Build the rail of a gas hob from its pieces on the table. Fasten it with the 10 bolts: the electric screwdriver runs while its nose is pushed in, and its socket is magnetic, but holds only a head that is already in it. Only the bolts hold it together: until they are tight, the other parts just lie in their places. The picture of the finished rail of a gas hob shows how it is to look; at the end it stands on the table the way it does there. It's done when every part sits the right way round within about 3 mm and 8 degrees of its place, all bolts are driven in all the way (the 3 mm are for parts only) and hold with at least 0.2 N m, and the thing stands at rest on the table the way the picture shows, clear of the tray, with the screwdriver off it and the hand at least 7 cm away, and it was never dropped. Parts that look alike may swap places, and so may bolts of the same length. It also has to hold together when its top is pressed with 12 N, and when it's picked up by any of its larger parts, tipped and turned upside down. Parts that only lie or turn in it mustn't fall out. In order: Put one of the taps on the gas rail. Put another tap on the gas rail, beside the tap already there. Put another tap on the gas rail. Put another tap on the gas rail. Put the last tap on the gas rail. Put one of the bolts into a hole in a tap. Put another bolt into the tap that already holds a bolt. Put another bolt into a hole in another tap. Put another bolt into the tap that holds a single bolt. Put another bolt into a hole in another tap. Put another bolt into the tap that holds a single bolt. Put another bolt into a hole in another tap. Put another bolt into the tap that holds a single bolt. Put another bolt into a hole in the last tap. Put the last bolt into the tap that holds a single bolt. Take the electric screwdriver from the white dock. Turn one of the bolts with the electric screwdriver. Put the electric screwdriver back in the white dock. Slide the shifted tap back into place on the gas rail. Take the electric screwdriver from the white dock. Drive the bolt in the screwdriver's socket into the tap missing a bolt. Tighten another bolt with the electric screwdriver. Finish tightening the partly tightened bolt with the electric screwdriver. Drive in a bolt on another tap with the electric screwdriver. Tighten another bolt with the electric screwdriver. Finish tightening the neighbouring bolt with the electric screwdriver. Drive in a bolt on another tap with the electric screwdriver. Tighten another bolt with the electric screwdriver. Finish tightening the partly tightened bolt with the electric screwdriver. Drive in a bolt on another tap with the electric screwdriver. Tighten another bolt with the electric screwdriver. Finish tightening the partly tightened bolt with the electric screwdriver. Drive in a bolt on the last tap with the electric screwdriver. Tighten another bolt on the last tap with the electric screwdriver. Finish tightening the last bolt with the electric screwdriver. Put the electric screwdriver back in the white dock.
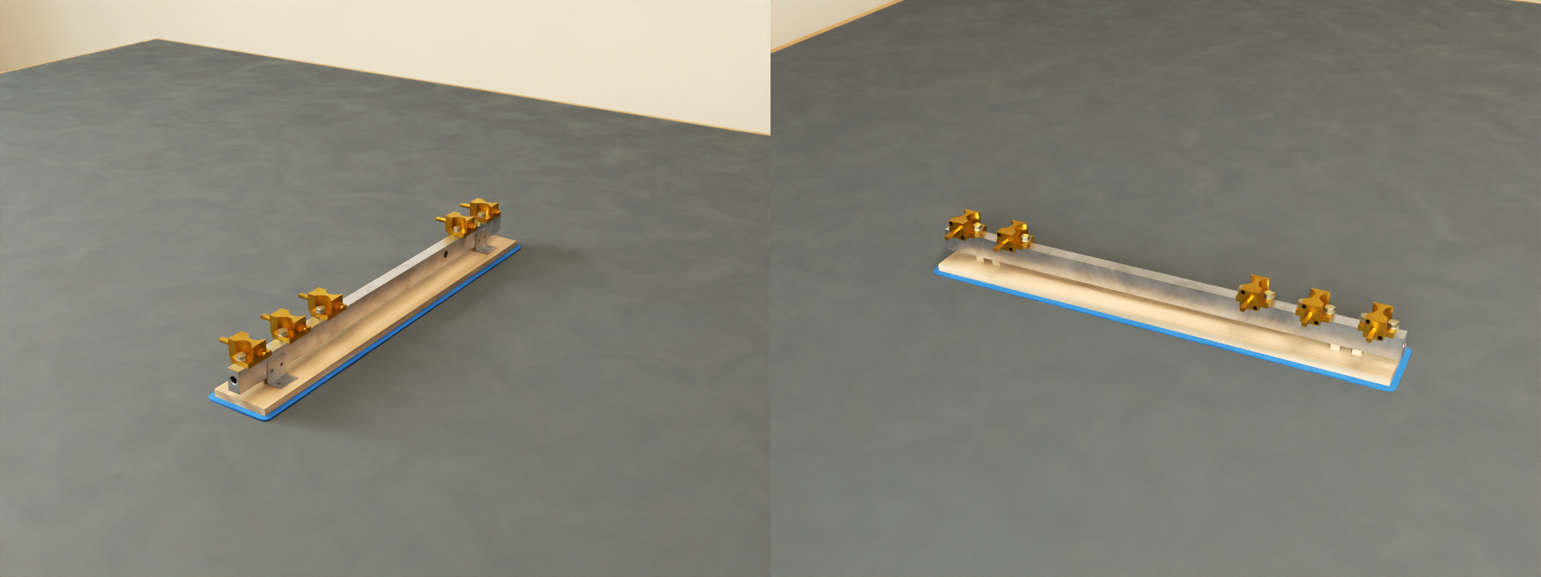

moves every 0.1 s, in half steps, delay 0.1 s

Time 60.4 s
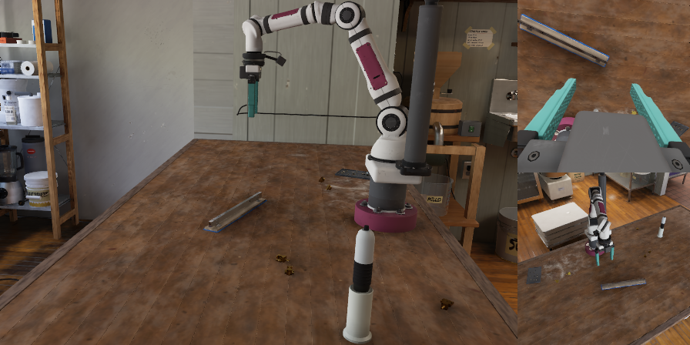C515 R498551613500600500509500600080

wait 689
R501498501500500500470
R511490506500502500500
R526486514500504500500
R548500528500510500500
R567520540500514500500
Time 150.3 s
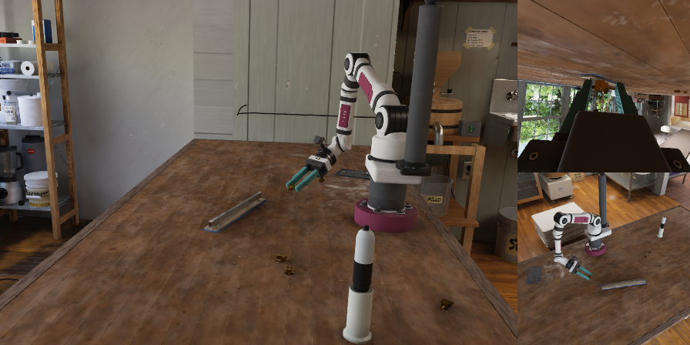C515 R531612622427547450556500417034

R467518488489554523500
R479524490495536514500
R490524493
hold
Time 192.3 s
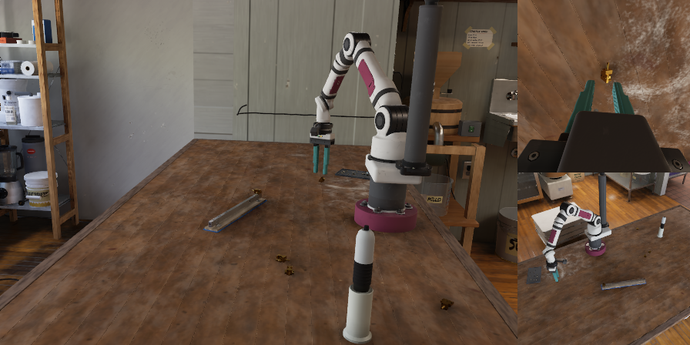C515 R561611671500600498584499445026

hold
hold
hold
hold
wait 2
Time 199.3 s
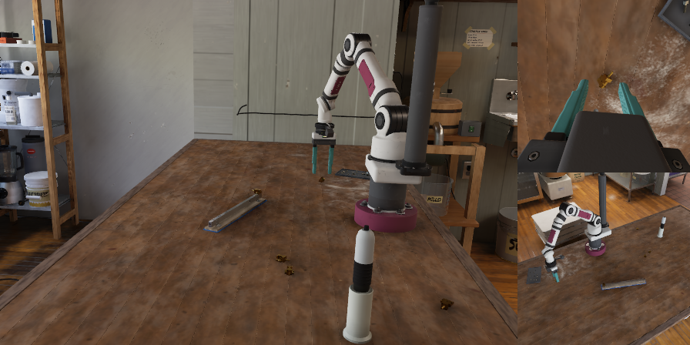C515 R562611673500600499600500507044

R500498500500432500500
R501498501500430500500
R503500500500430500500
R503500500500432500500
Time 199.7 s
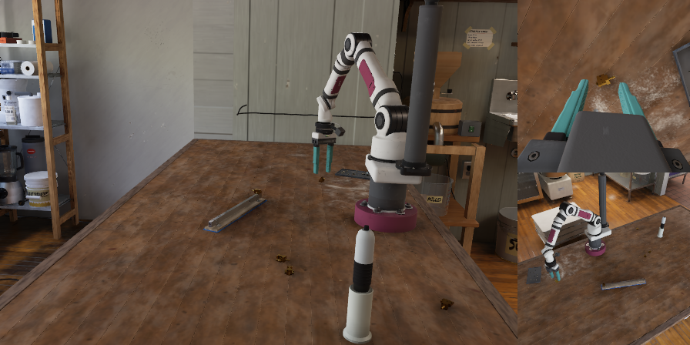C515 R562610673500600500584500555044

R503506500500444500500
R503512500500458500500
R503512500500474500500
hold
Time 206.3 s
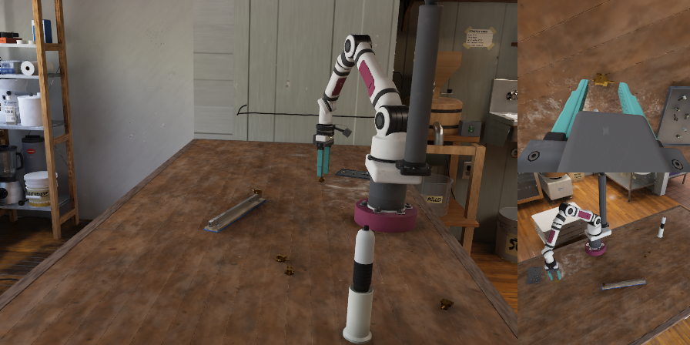C515 R563612673500600499551501586044

R497516500509504511500
R499518499509504514500
R500518500507504513500
R501514501506504511500
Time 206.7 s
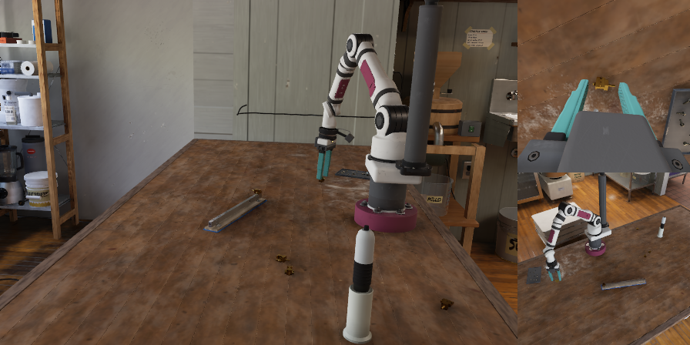C515 R562615673492600505553500585044

R500510500504502510500
R501508499504502507500
R500506500504502504500
R500504500
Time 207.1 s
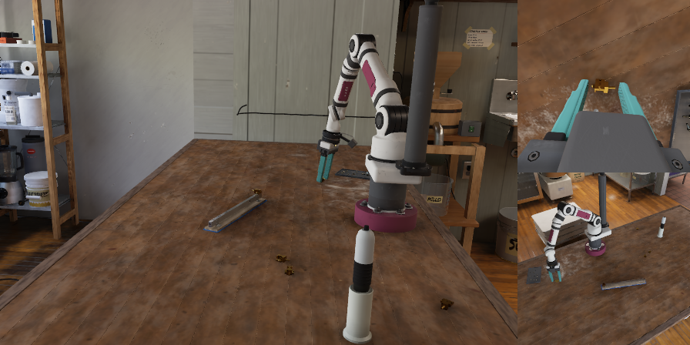C515 R562617673486599509555500584044

hold
hold
R500500500500500500460
R500500500500500500460
R500500500500500500461
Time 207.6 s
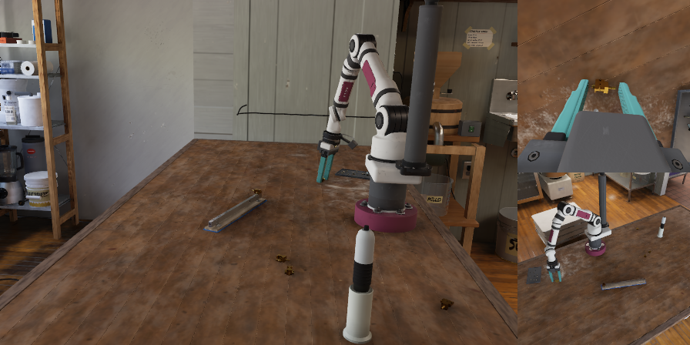C515 R562618673486599509555500584039

hold
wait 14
R500498500
R494488492497506497500
R490478479494514492500
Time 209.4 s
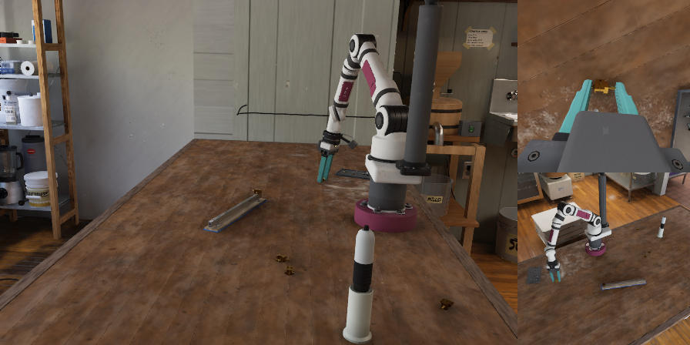C515 R562617673486599509555500583034

R485478466487528485500
R480484458479540479500
R478488451471552475500
R475490445466558472500
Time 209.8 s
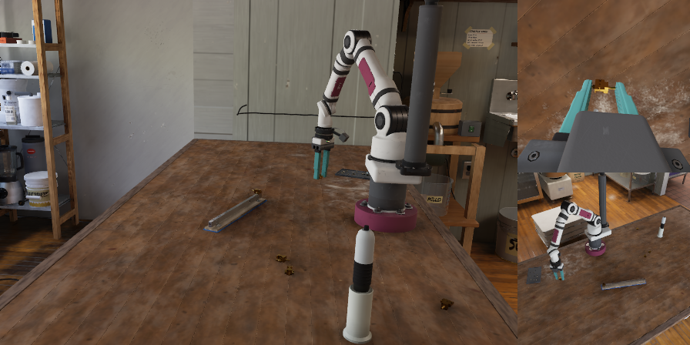C515 R559613666500600500573500568034

R472494442462560476500
R470496442460562481500
R465498441457562486500
R463498441456562491500
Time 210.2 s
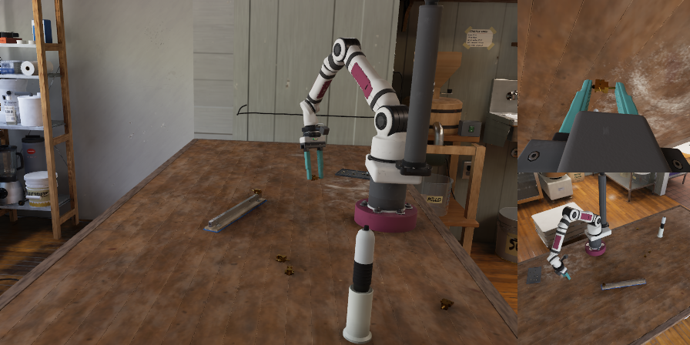C515 R553612654510595471595499531034

R461496442453562496500
R461496442453562502500
R460498444453562508500
R457500447455562512500
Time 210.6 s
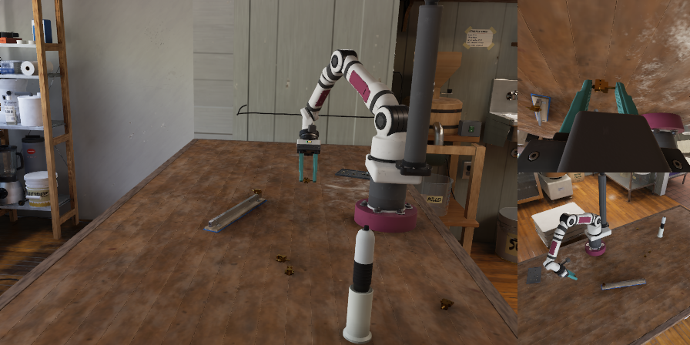C515 R546611642493581441599499487034

R453500448456564516500
R451500450458564520500
R450502451461562526500
R451506452466562529500
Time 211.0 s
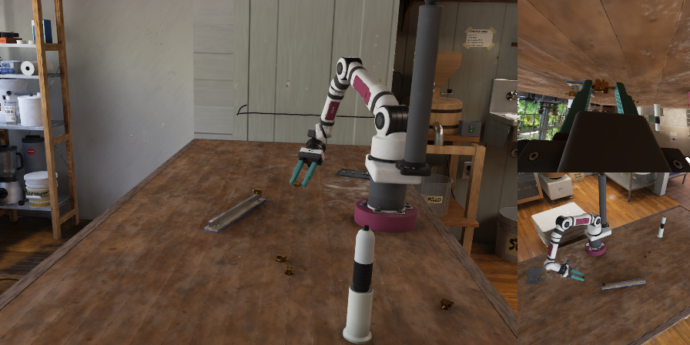C515 R536611631456558431584499446034

R457510458473556527500
R464516465478546523500
R476520476487528516500
R486522486
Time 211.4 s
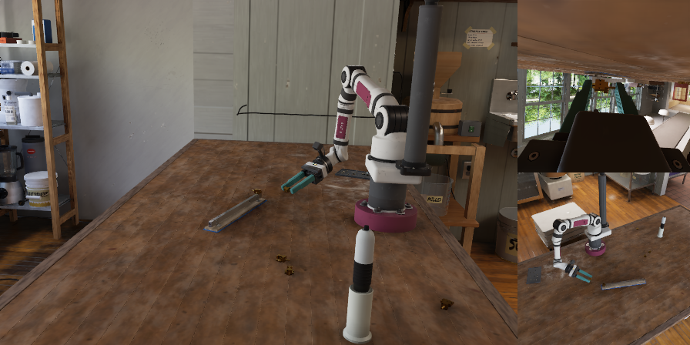C515 R528614622425535444560499420034

R493514493
hold
hold
hold
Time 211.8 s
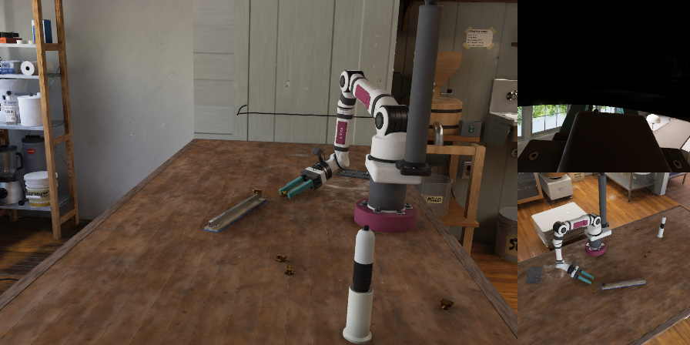C515 R526617621423534446558500418034

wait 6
R500500500500500500515
R500500500500500500512
hold
hold
R500498500
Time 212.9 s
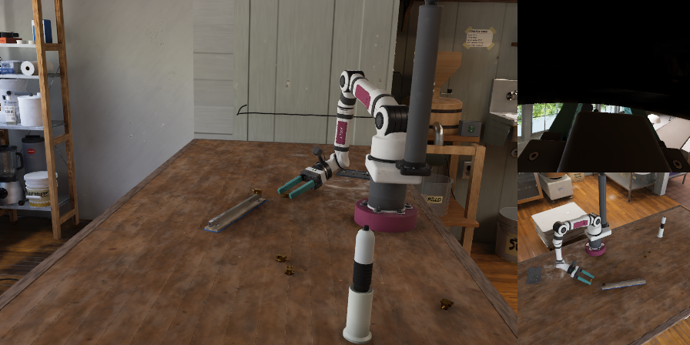C515 R526617621423534446558500418046

R500492500
R500482500
R499474501
R501476499501486499480
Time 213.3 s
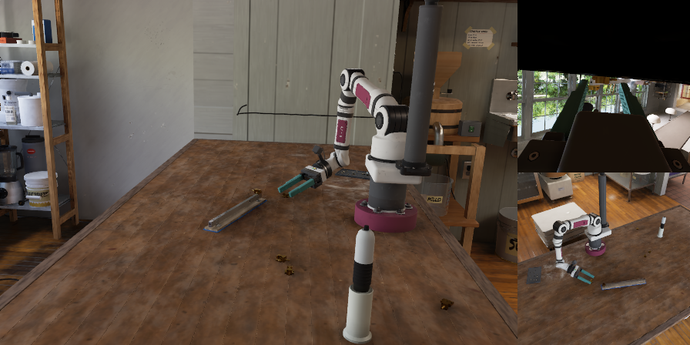C515 R526615621423534446558500418046

R507486493506458494500
R510496490510436490500
R513502490514428489500
R514502491515426490500
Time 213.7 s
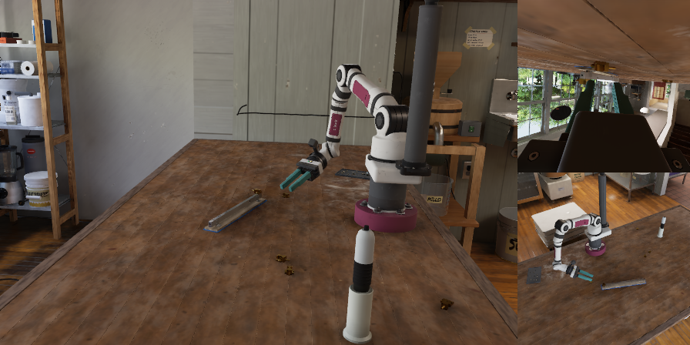C515 R527611620441539429577500436026

R514502494515426493500
R516502496516426496500
R516502498518426498500
R514500500518426501500
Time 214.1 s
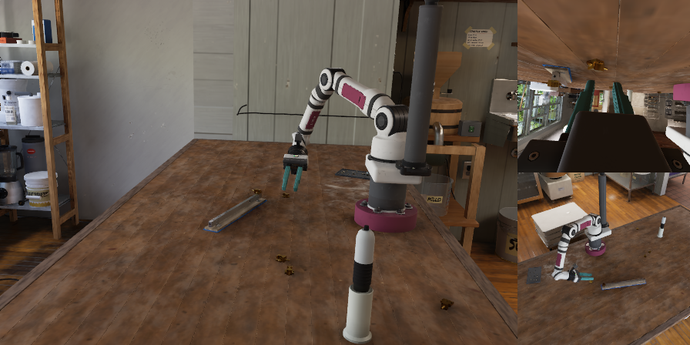C515 R530611619487551415599500485026

R511500503517426503500
R511500506516426504500
R510500507516426507500
R509500508516426510500
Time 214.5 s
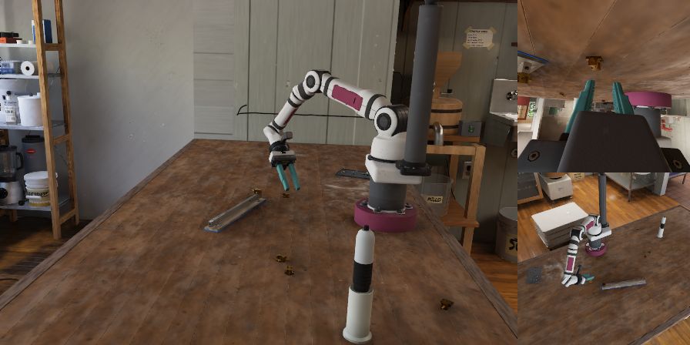C515 R532611620530561427593500538026

R507502510514428511500
R506502511513426513500
R503500511510426513500
R502500513507426515500
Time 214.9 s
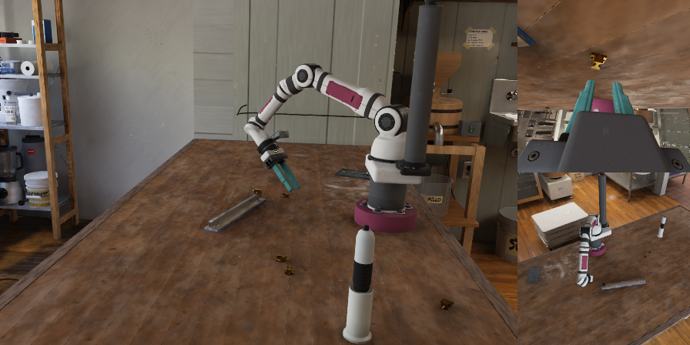C515 R534612622556571458560500580026

R500500511506426517500
R497500509503426517500
R494498509503428517500
R493498510500428517500
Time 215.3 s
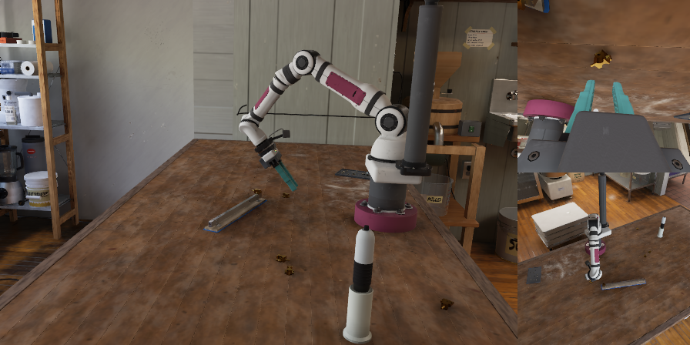C515 R533612624560580493510501599026

R492500509497426517500
R490500507495426517500
R489498506490428516500
R490498504489428514500
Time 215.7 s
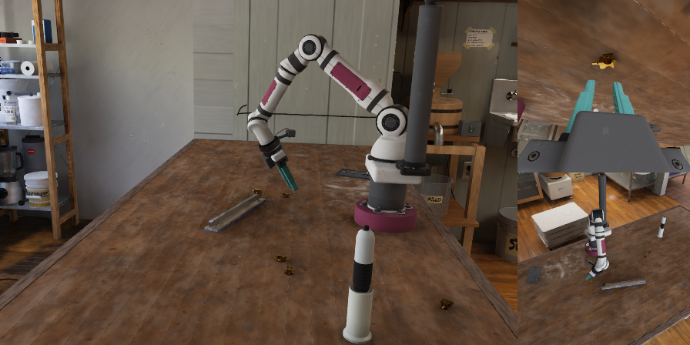C515 R532612626543587523452500588026

R490498502487426513500
R489498500486426511500
R489498500486428509500
R490498499485428507500
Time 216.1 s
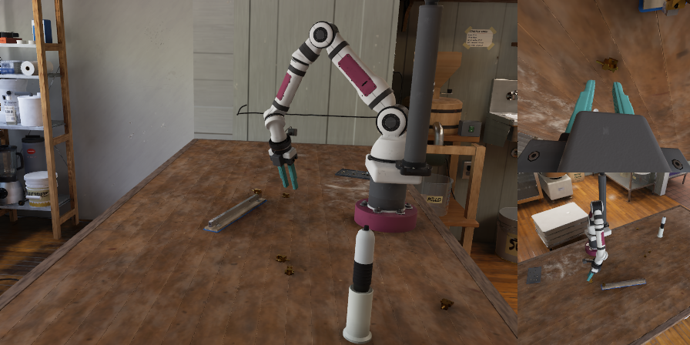C515 R530611626522592531417501556026

R491498497483428506500
R493500496484430504500
R493500496484436502500
R493500496486444500500
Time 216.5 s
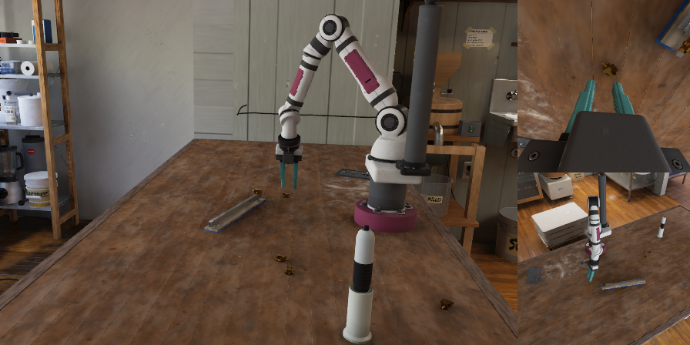C515 R528611625502596526400501506026

R496500496487452499500
R499500496489456497500
R499500496491456497500
R497502494491456497500
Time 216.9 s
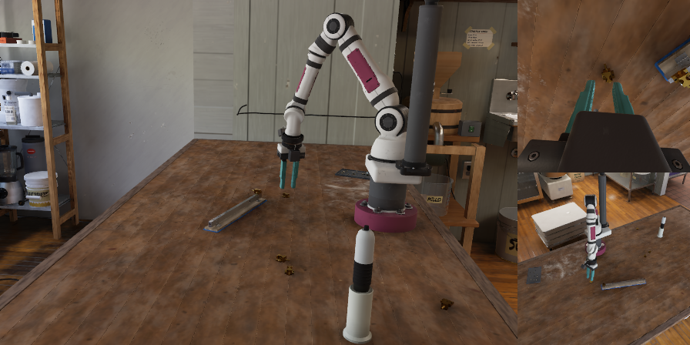C515 R527611624495599516405500470026

R496504496491458494500
R497504497493468496500
R500504497496484499500
R500502500
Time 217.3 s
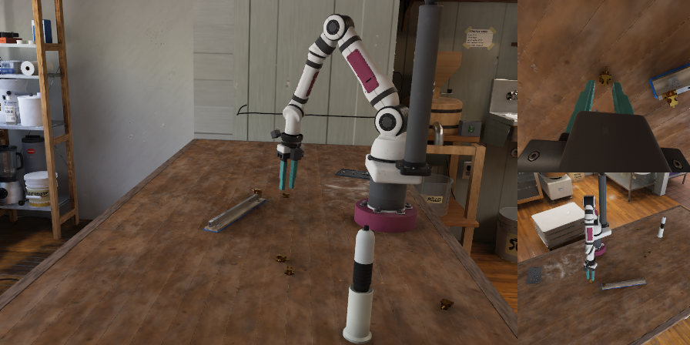C515 R527612623494599508417500444026

R500500500
hold
hold
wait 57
R499510501
